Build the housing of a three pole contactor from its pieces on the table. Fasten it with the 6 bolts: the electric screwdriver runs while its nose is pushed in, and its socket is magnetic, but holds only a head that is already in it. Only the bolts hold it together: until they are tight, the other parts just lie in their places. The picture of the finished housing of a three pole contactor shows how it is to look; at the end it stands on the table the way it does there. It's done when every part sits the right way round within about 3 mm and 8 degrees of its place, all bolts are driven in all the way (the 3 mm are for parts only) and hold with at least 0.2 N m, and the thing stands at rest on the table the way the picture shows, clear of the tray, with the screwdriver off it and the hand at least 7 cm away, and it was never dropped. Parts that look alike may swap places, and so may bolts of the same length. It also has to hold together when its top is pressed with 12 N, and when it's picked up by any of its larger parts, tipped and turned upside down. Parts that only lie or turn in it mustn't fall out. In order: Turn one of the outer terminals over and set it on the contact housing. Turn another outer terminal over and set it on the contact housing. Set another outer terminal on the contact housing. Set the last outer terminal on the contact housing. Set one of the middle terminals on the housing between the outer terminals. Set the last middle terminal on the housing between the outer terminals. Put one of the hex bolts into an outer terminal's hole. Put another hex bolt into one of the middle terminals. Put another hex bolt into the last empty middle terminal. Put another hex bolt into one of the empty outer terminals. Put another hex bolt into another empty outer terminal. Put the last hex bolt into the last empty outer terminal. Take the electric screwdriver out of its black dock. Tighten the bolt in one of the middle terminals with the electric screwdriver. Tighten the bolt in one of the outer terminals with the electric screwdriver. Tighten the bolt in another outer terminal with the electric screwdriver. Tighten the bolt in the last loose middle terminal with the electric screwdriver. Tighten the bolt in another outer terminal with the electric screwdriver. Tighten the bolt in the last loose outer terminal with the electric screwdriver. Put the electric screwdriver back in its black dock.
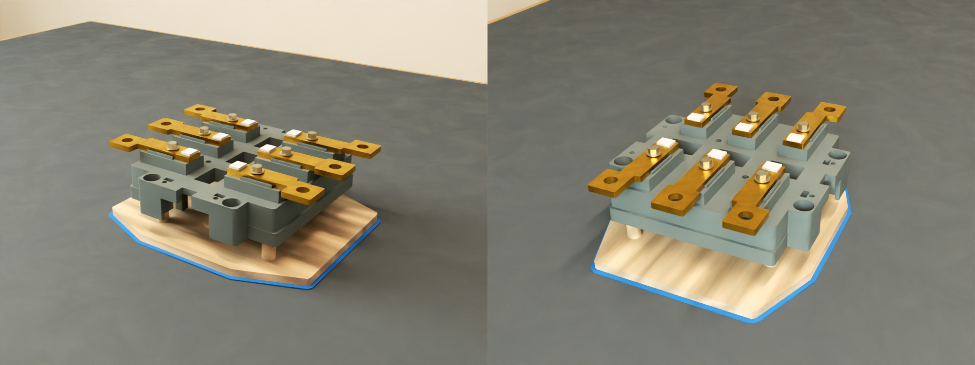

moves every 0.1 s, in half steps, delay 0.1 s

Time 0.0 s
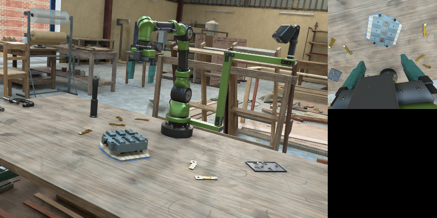C514 R482555597499600500416500554094e525502661

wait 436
R498500502500502500500
R494500508502506498500
R485500517504512496500
R476504529506520494500
R468506540508528492500
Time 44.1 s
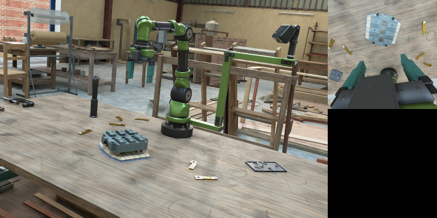C514 R480555599501600501419500558094e525502661

R463506546510532493500
R463504548509534490500
R465504550509534488500
R467506552509534488500
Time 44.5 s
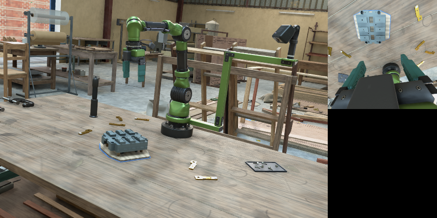C514 R472557610510599507437501578094e521503660

R471506552509534488500
R473504553507534488500
R471502554505534488500
R473500557505534488500
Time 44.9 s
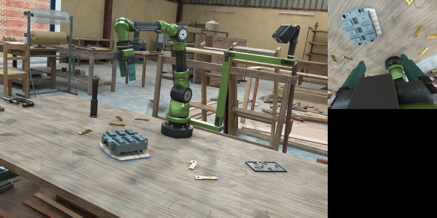C514 R466558620519598509456501590094e519503660

R477498555505534486500
R481498553505534486500
R483500553503532486500
R483502553501532488500
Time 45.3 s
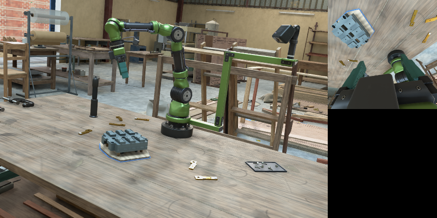C514 R460557634532595504485501599094e513504660

R483502553501534488500
R483504551501534486500
R483508549499534486500
R487512547497534486500
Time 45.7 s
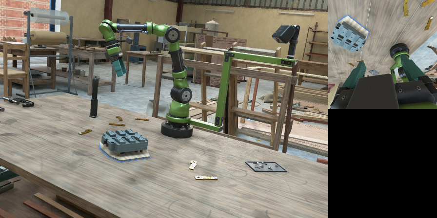C514 R457558644541591496507501600094e510505661

R491518544497534486500
R492522542497534488500
R492524540495534488500
R494530536495534488500
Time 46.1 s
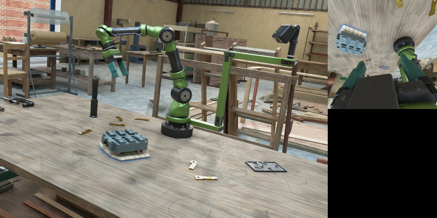C514 R454562655547586480537502593094e504507663

R496538532495534488500
R496542528493532490500
R497546524493532490500
R499550524493534490500
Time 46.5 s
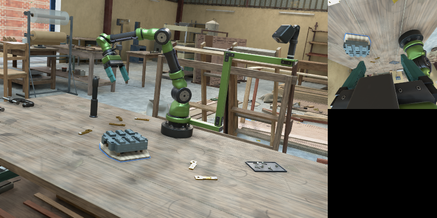C514 R454570661548580465557502582094e500508664

R503554522490534491500
R503554522490534491500
R499554522490534491500
R497554524488534493500
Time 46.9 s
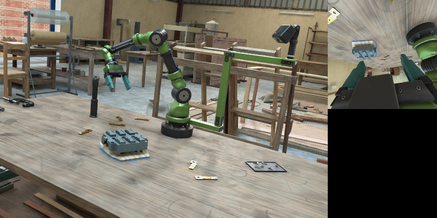C514 R454581666543574448576502565094e495511665

R497556522488534493500
R497556522488534493500
R499556522488534495500
R499554522488534497500
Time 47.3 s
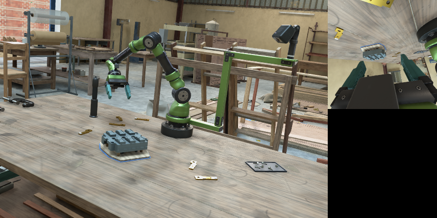C514 R453595672529565430592502540094e485517669

R497554522488534497500
R497556522488534497500e459538520
R497554524486534497500
R495556524488532499500e453552517
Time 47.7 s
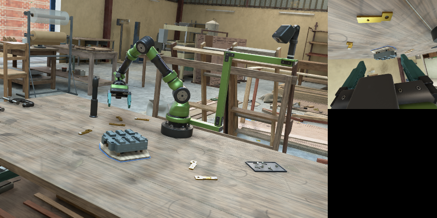C514 R453606676513558419598502517094e478523672

R495562520490528501500e446566507
R495560514492522502500e452564505
R498546506
R500528502
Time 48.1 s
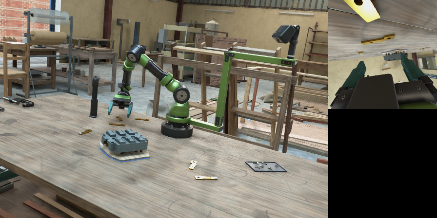C514 R452619680495550414600503496094e468535676

hold
hold
hold
hold
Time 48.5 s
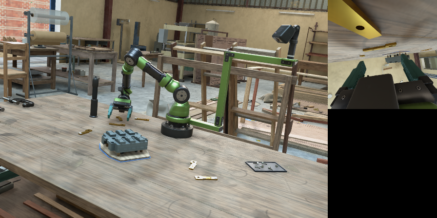C514 R452622680494550414600503495094e466538676

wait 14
R498506500
R496516500498500500500e488522497
R496524500
R496526500e482532495
